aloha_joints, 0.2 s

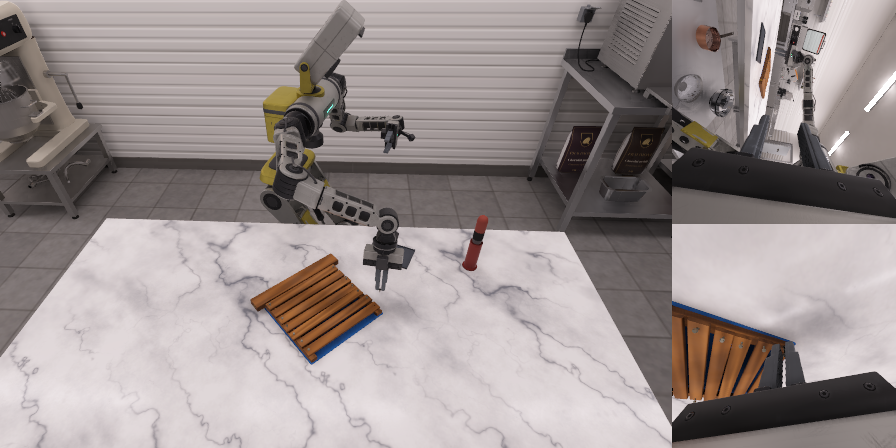R joints 102 70 -121 80 -101 73 -82, 452 -539 66, 4 -30 -95, 99 10 1, 6. L joints -10 33 5 114 122 -81 -167, 309 142 139, 0 -100 1, 0 1 100, 40. Torso joints 345. Base. Camera 585 -1324 987, -25 72 -65, 95 31 -1
[-0.173, 0.573, 0.085, 1.994, 2.136, -1.413, -2.912, 0.37, 1.783, 1.217, -2.111, 1.396, -1.755, 1.267, -1.435, 0.06, 0.345, 0.000, 0.000, 0.000]

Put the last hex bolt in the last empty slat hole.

[-0.164, 0.582, 0.093, 2.015, 2.144, -1.405, -2.885, 0.37, 1.823, 1.242, -2.181, 1.460, -1.950, 1.258, -1.395, 0.00, 0.336, 0.000, 0.000, 0.000]
